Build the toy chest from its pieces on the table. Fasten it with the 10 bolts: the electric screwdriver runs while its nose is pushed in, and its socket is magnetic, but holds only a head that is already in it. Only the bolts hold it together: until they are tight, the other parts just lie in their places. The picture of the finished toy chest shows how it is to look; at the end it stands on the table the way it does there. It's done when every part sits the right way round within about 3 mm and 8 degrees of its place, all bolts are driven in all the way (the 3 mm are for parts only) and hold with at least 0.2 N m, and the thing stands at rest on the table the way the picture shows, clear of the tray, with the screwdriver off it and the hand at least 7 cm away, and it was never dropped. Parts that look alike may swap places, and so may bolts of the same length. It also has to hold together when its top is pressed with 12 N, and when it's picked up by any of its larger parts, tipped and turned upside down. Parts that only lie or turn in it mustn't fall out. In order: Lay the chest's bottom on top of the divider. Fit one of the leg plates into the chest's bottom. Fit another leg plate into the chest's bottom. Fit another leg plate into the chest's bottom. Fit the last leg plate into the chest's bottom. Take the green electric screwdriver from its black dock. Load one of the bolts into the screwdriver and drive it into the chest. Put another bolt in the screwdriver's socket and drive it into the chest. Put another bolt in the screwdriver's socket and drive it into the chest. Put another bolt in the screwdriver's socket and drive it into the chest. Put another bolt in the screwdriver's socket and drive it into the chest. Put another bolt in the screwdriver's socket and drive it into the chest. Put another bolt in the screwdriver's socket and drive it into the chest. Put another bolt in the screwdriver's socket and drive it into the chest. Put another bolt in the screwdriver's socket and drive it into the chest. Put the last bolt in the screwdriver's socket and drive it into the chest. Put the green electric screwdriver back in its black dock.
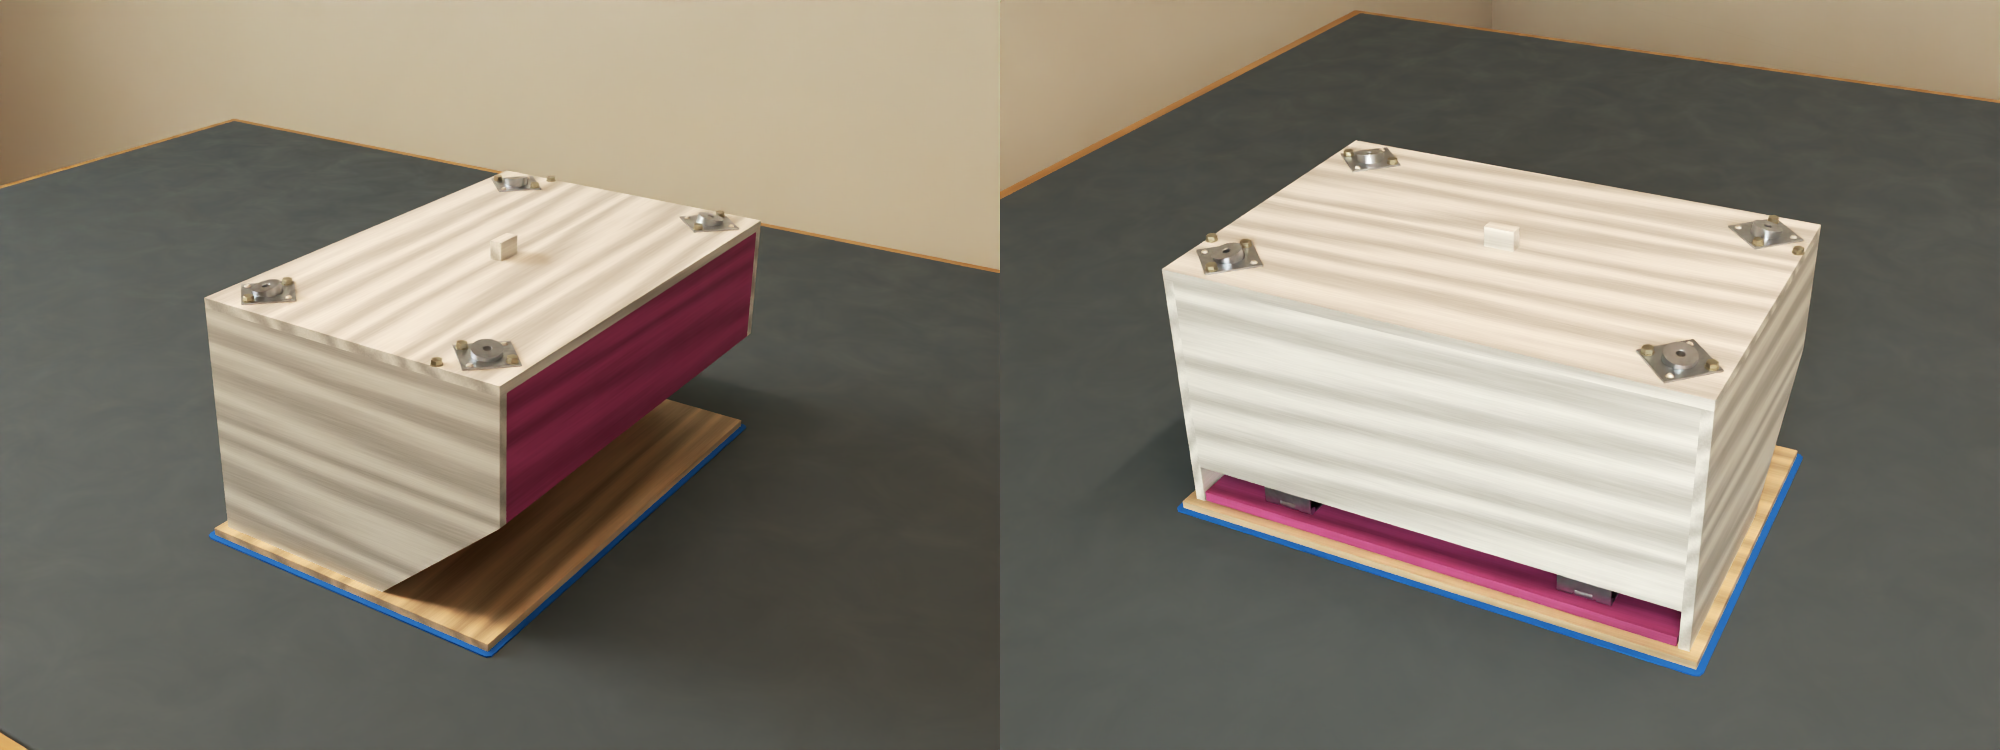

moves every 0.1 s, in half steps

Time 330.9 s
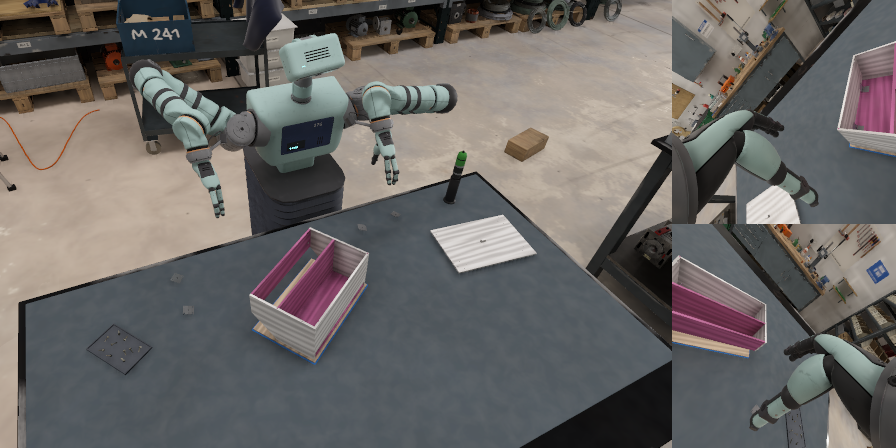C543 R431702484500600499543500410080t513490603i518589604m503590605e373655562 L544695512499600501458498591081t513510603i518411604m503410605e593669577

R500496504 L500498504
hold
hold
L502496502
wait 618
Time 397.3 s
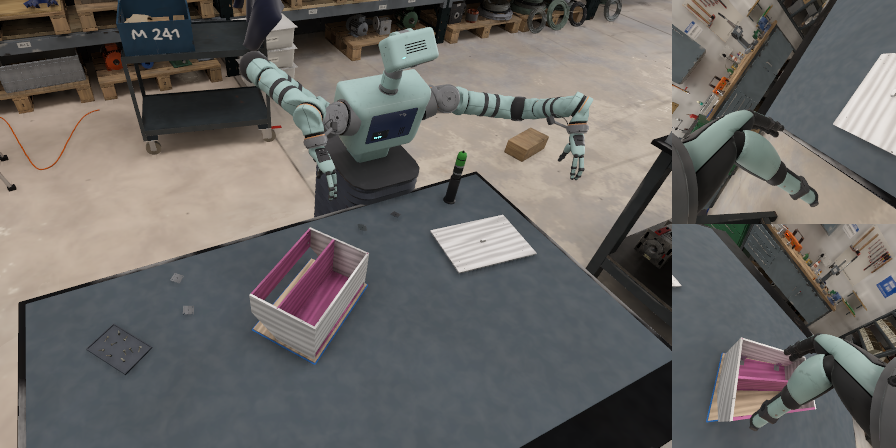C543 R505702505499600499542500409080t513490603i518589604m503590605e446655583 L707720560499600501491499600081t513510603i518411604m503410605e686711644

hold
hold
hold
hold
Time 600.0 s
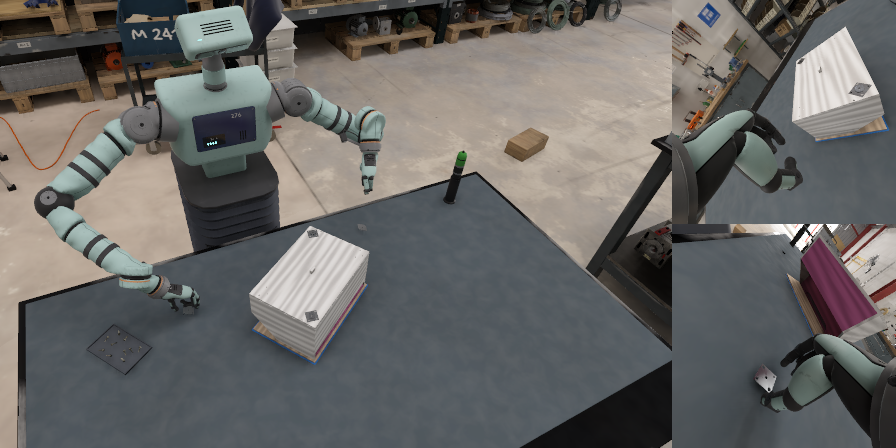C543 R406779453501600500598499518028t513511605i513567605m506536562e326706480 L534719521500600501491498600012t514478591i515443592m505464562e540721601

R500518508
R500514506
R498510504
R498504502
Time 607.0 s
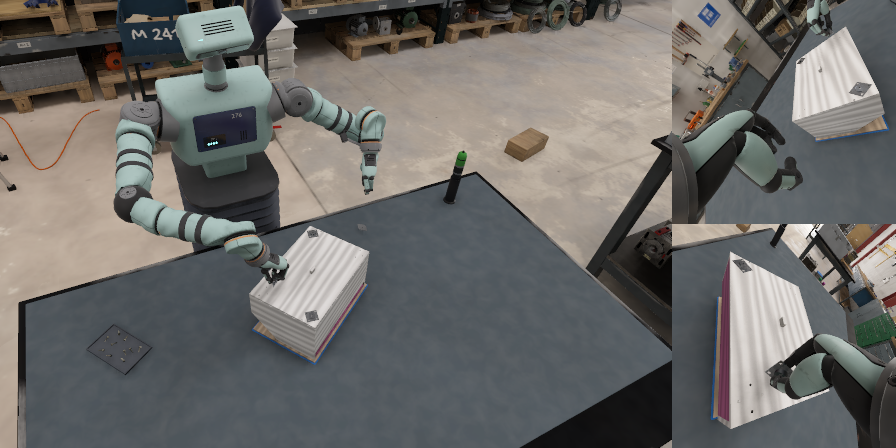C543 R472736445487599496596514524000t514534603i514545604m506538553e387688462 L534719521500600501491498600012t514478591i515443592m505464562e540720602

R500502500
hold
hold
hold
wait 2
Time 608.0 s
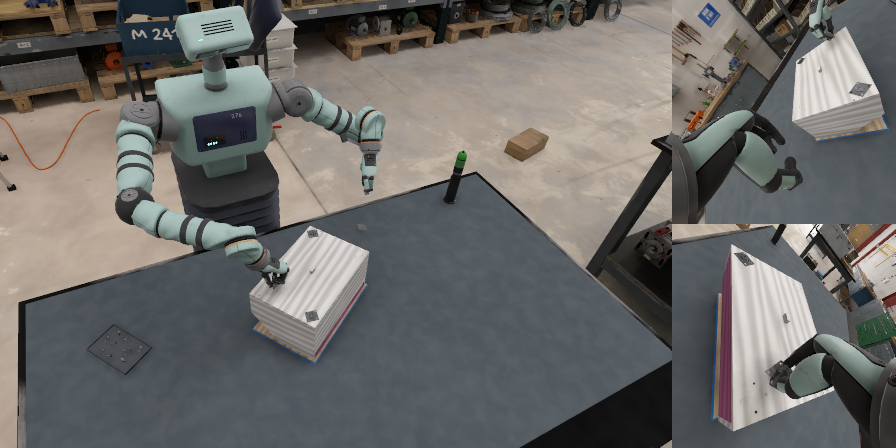C543 R472739445487599496596514524000t514534603i514545604m506538553e387690463 L534719521500600501491499600012t514478591i515443592m505464562e540721602

R498516502i501490496
R498510502t501508497i501491496
R498504502t501506498i501492497
Rt501505499i501494498
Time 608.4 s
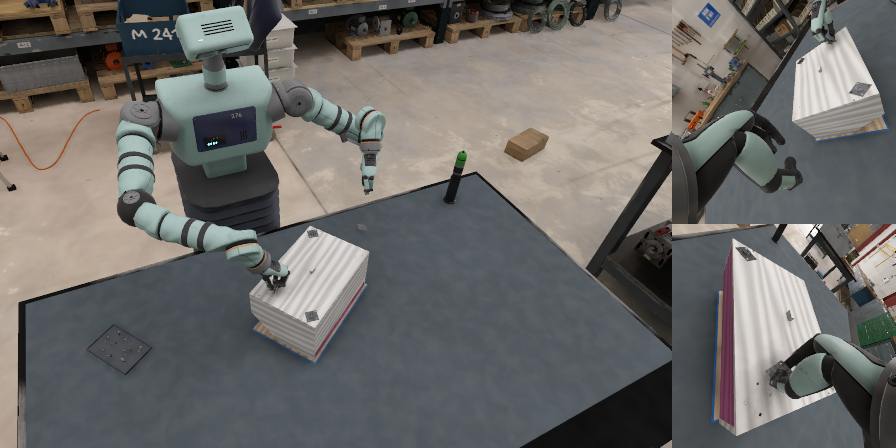C543 R472742445487599496596514524000t514534603i514545604m506538553e387692463 L534719521499600501491499600012t514478591i515443592m505464562e540720602

Rt500502499i500498499
R496494500t500501500i500501500
R498492502t500499500
R500490502t500501500i500499500
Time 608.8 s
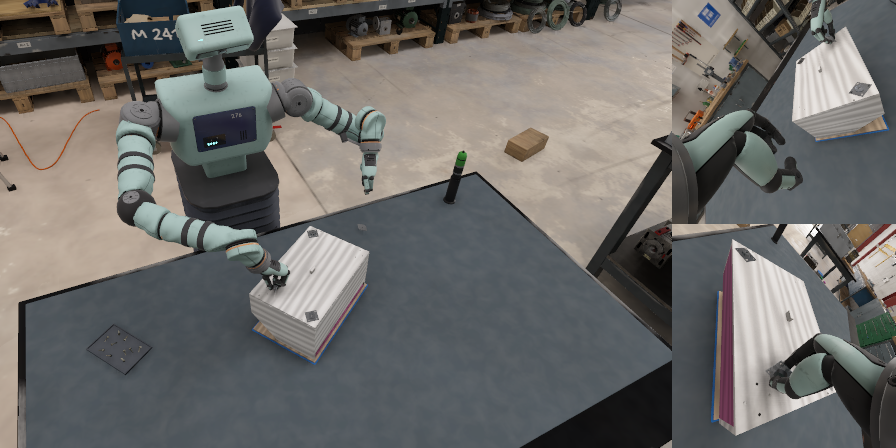C543 R473742445487599496596514524000t514532604i514547604m506538553e387692463 L534719521500600501491499600012t514478591i515443592m505464562e540720602

R500492502t500500499i500500499
R500494502t500500499
R500494504t500492500i499507500m500500501
R502496504t499494501i499505501m500501503
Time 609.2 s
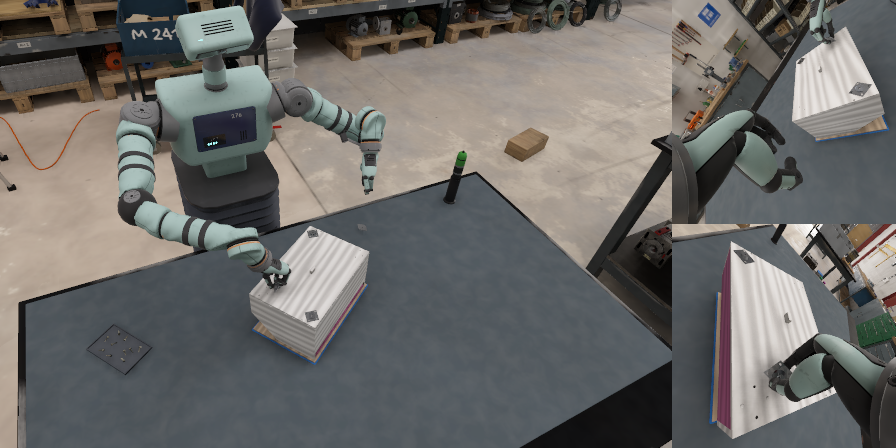C543 R473741446487599496596514524002t514529603i513550604m506538553e388691463 L534719521499600501491499600012t514478591i515443592m505464562e540721602

R502500502t499490501i499510501m500499505
R502500502t500496501i500504501m500499503
R502500504t500492500i500508500m500497504
R502502502t500498500i500502500m500499504
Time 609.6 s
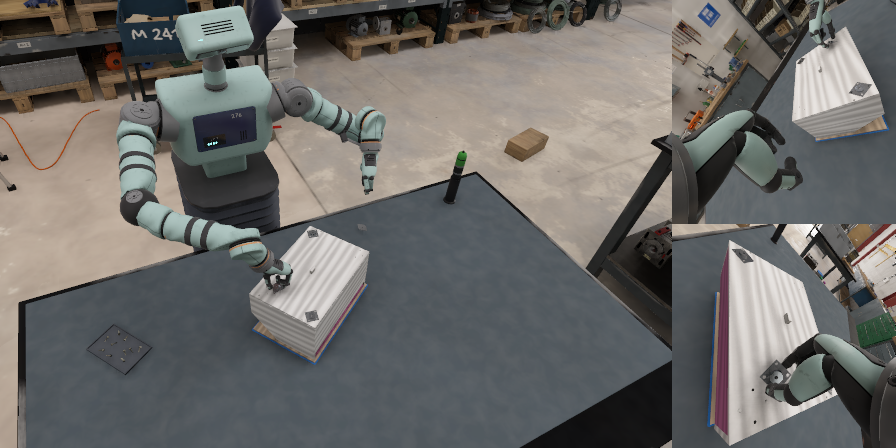C543 R474742446487599496596514524013t513522604i513558605m506536558e389692464 L534719521500600501491499600012t514478591i515443592m505464562e540720602

Rt500493500i500506500m499500504
R500498502t500491500i500509500m499501504
Ri500511500m500500502
Ri500511500
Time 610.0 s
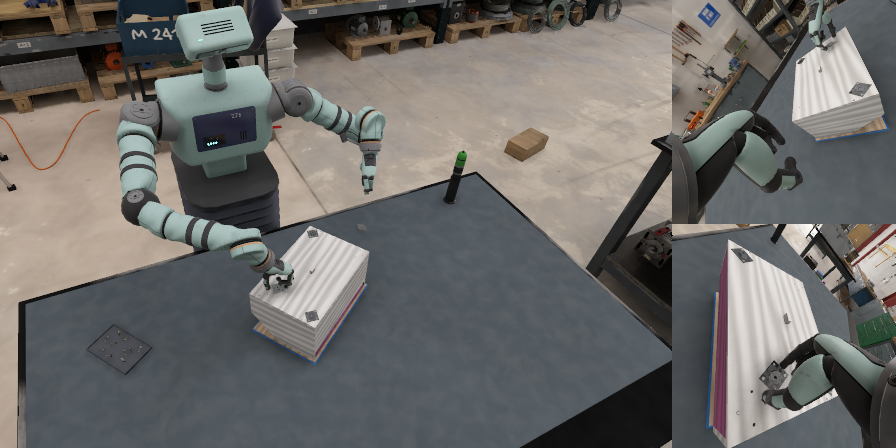C543 R475742446487599496596514524024t513513604i513564605m505537562e390692464 L534719521500600501491499600012t514478591i515443592m505464562e540720602

Ri500509500
Ri499507501
hold
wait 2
R498496500
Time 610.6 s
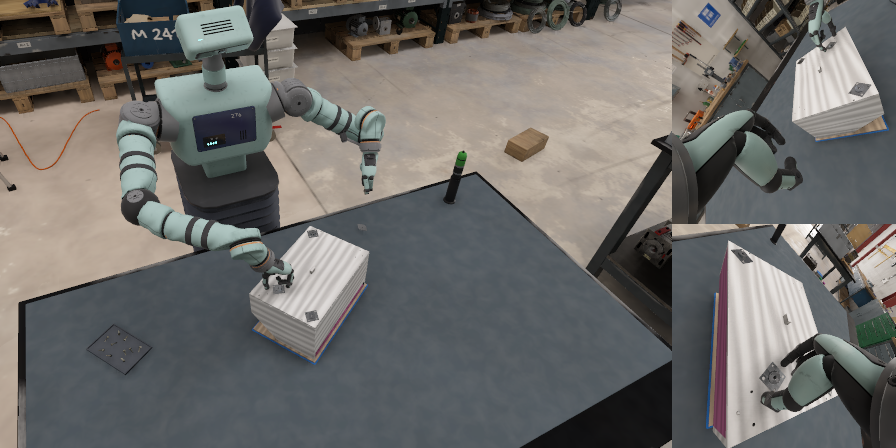C543 R475741446487599496596513524027t513512604i513568606m506536562e390692464 L534719521500600501491499600012t514478591i515443592m505464562e540721601

R498488498502500498500t500499500
R498480492502500490500
R498478488504500484500i500497500
R498482488506500484500
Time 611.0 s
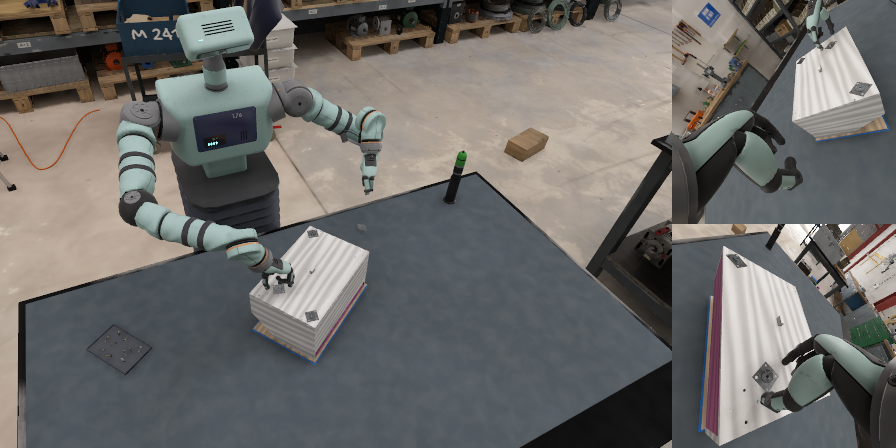C543 R475738444494600498597507524030t513511604i512571606m506536562e388692463 L534720521499600501491499600012t514478591i515443592m505464562e540720602

R498490490504500486500i501496500
R498494496
Ri500499500
R498496502500500498500
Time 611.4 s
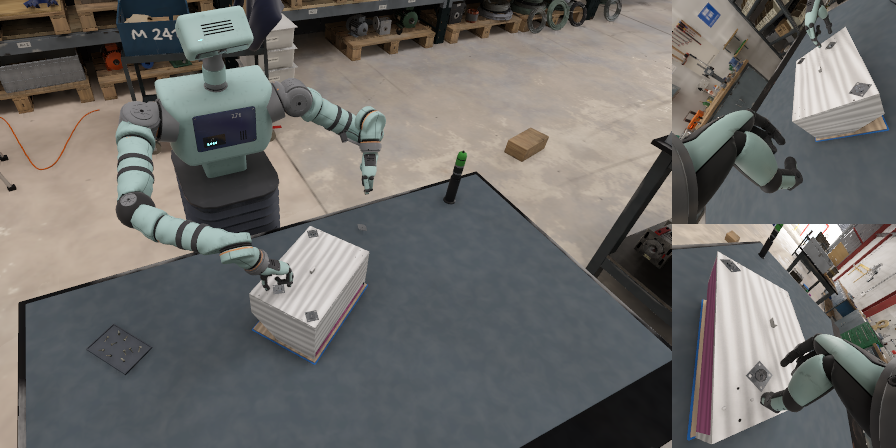C543 R475737443500600500597500524028t513511604i513568606m506536562e386694463 L534719521500600501491499600012t514478591i515443592m505464562e540721602

hold
hold
hold
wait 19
Rt500498500i500503500
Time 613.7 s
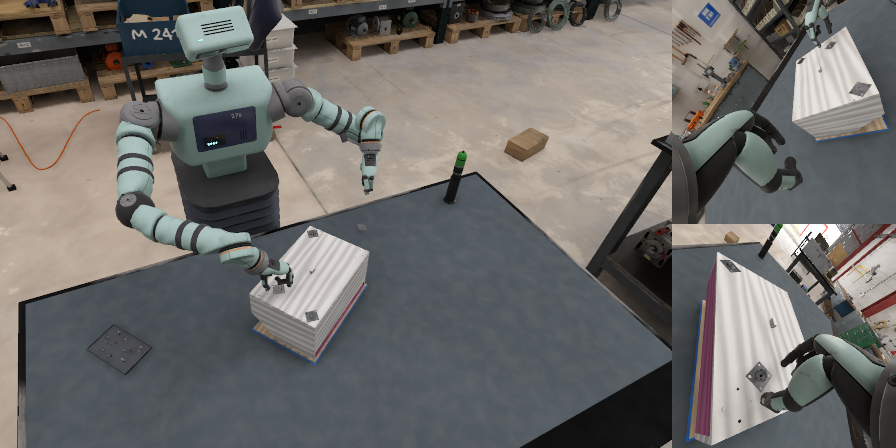C543 R476737443500600500597500524028t513511604i512568606m506536562e386694463 L534719521500600501491499600012t514478591i515443592m505464562e540721602

Rt500491501i500510500
Rt499484500i500515499
Rt500483499i500517498
Rt500486498
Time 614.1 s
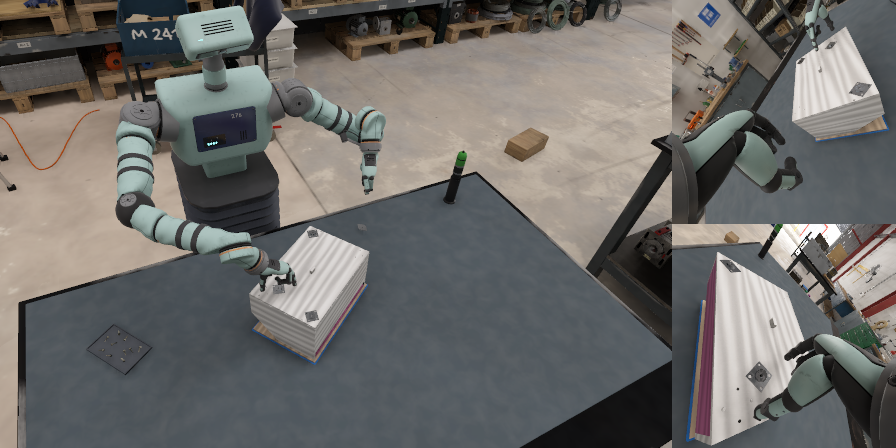C543 R476737443500600500597500524052t513495604i512584605m506536562e386694463 L534719521500600501491499600012t514478591i515443592m505464562e540721602

Ri500507499
hold
hold
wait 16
Rt500508501i500496501
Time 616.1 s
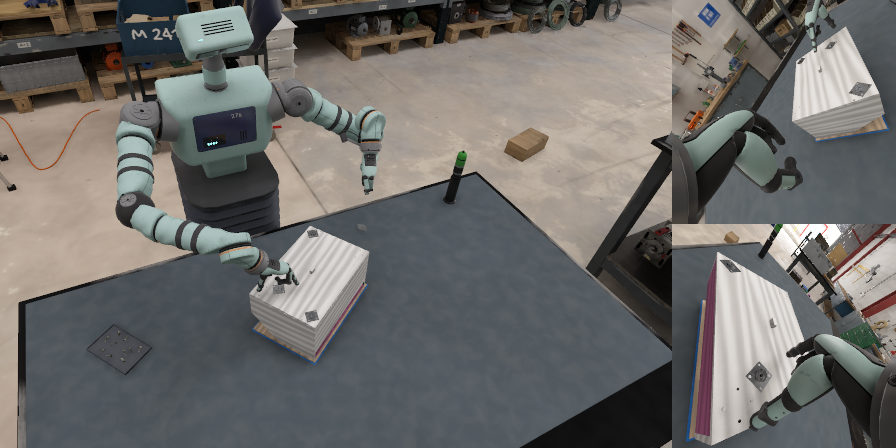C543 R476737443500600500597500524060t513490603i512589604m506536562e386694463 L534719521500600501491499600012t514478591i515443592m505464562e540721602

R498498500500502500500t500512497i500491500
R498500502t500515492i500489496
R496502504500502500500t500513487i500487488e500496500
R496504506t500511489i500489487
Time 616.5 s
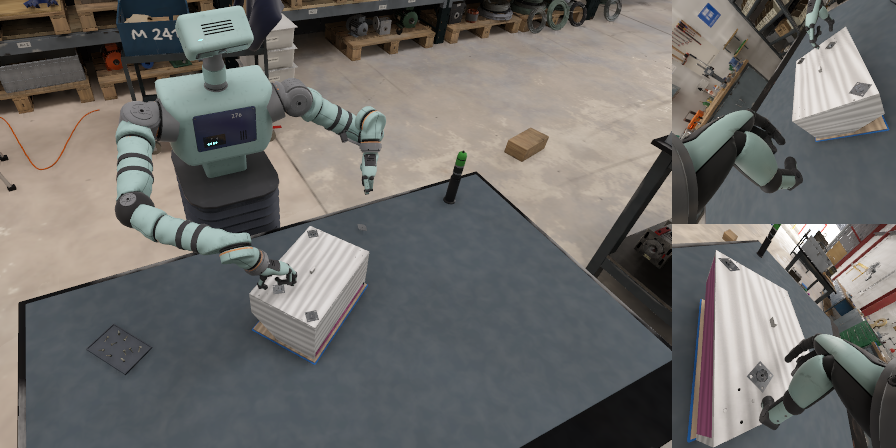C543 R476738443500600500597500523038t513505597i512575600m506536562e386693463 L534719521499600501491499600012t514478591i515443592m505464562e539720602

R496502506500502500500t501511493i501490491
R496504506500502500500t501510497i502490496
R496504504500502500500t500506499i501490499
R496502504500504500500t500503500i500495500
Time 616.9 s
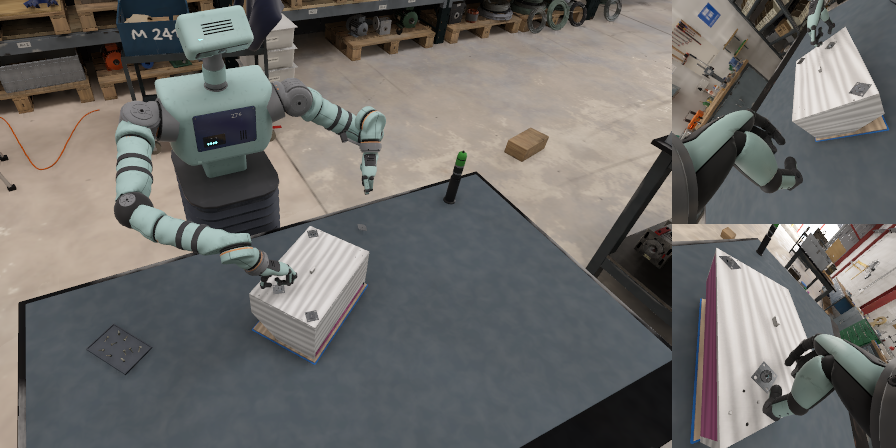C543 R475740444500600500598500521019t514517590i514561591m506536562e385694463 L534720521499600501491498600012t514478591i515443592m505464562e539721602

R496502504i500495500
R496502504500502498500
R496502504500502498500t500501500
R496504504500502500500t500503500
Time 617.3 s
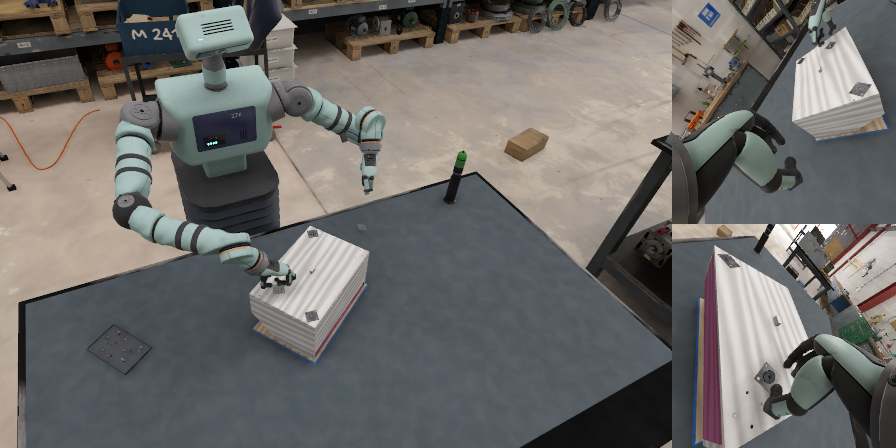C543 R475741445501600500598499519016t514518591i514557591m506536562e384694463 L534719521500600501491499600012t514478591i515443592m505464562e539721602

R496504504500502500500t501504500
R498506504500502500500t500502499i500497499
R496510504500502500500t500505498i501493498m500500498
R496512504t501507497i502491497m500500497
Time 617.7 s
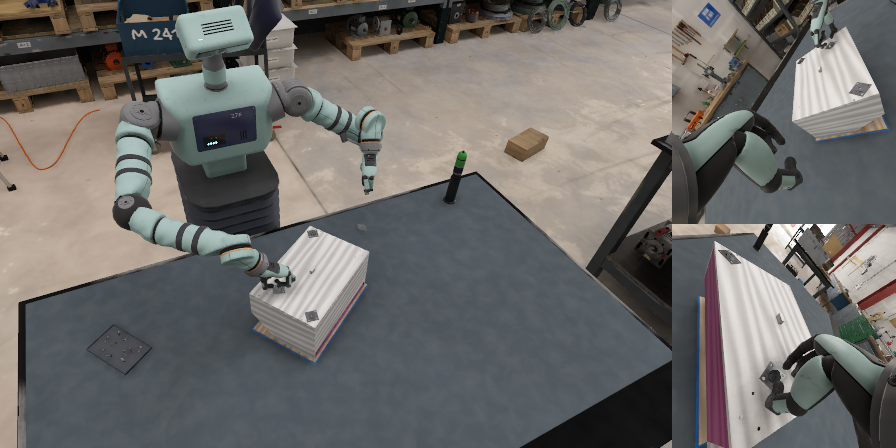C543 R475743445500600500598500518011t514522590i515555591m506536562e384696463 L534719521499600501491499600012t514478591i515443592m505464562e539720602

R498512502t500500501i499502501m500500501
R498510502i499505502
R498508502
R498506502
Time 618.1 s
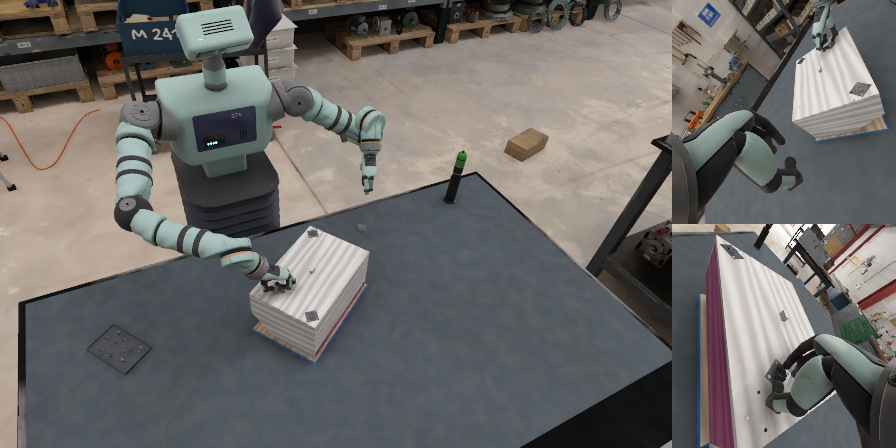C543 R475746445501600500598499518011t514522591i514556591m506536562e384697464 L534719521500600501491499600012t514478591i515443592m505464562e539720602

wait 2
Ri500502501
hold
Rt501501500i500500501
R496500502i500499500
Rt500504499i500497499m500500498
Rt501506498i501495498m500500497
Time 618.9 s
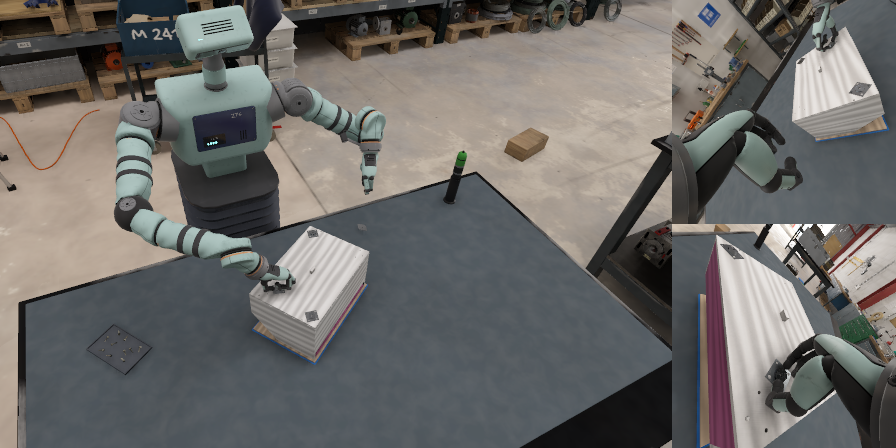C543 R475746445501600500598499518009t514524590i515555591m506536562e384697464 L534720521499600501491499600012t514478591i515443592m505464562e539721602

R496498500t500505498
Rm500500497
Rt500501500i500498500m500500497
Rt500502500i500497500
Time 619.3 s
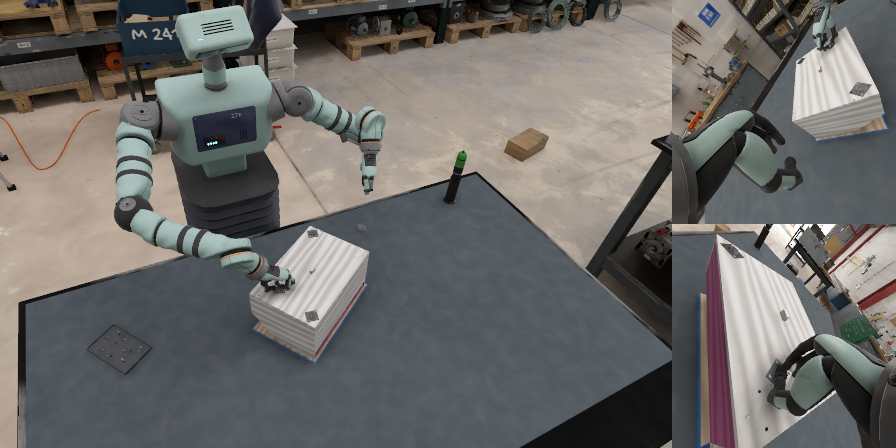C543 R475746445500600500598500518005t515527589i515552590m506536558e384697464 L534719521500600501491499600012t514478591i515443592m505464562e539720602

Rt500503499m500500497
R496498502t501504499i501496499
Rm500500497
hold
Ri500495499
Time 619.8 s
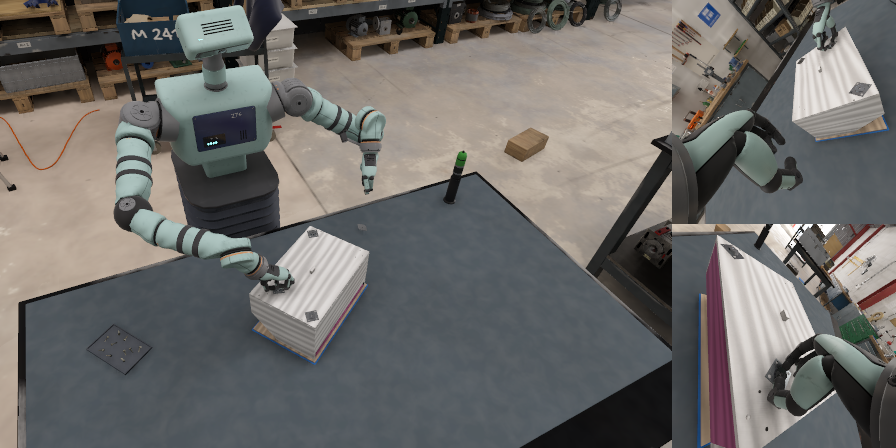C543 R475746445500600500598500518005t515527590i515552591m506536554e384697464 L534719521500600501491499600012t514478591i515443592m505464562e539720602

Rm500501499
Rm500501499
Rt500505498i501496498
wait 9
Rt500504499
hold
Ri501495498
R498498500
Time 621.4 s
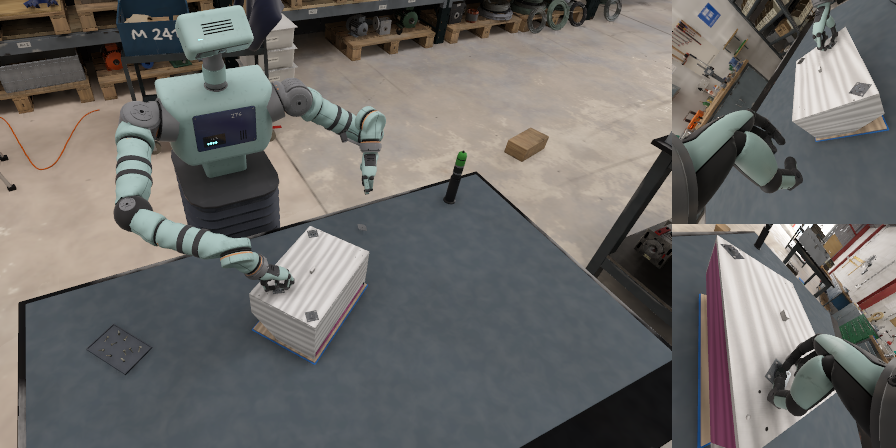C543 R475746445500600500598500518005t515527590i515552591m506537553e384697464 L534719521500600501491499600012t514478591i515443592m505464562e539721602

R496494500
R496490502
R496486500
R492486498500498500500
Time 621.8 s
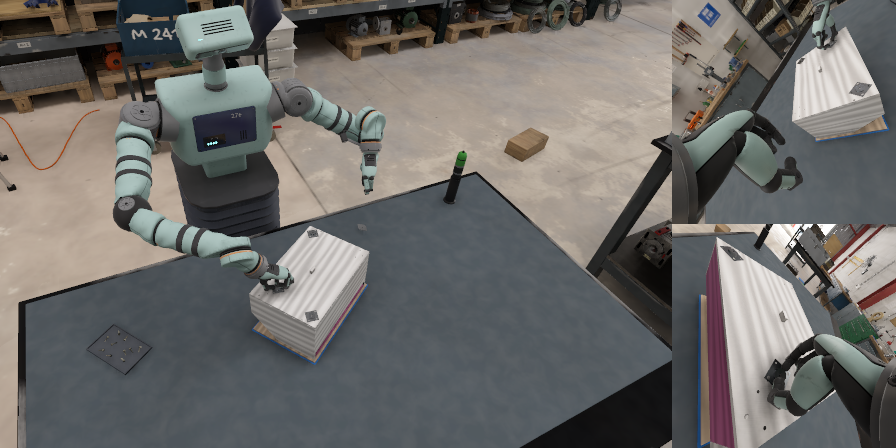C543 R475745445500600500598500518005t515526591i515551591m506537553e383697464 L534719521499600501491498600012t514478591i515443592m505464562e539720602

R486488498500496500500
R478490498500496500500
R472494497500494500500
R470496495500492500500t501505498
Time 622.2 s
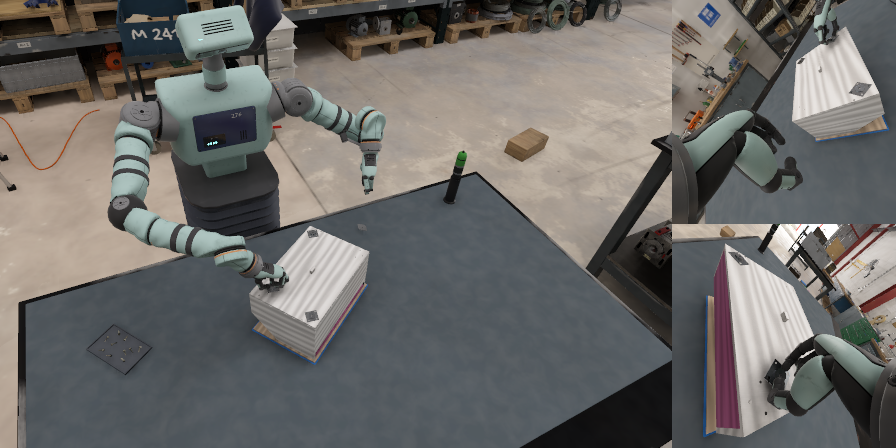C543 R472743445500600500598500521005t514526591i515551591m506537553e380696463 L534719521499600501491499600012t514478591i515443592m505464562e539720602

R470496495500492500500i500496498
R474498497500494500500
R480500498500496500500
R486502500
